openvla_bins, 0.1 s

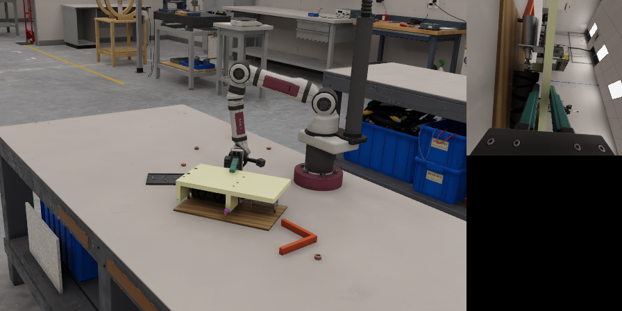R -3 60 1729, -12 32 -94, 3 -94 -33, 20. Camera 699, 4 -95 -32

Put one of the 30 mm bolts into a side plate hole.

129 125 136 128 128 128 63
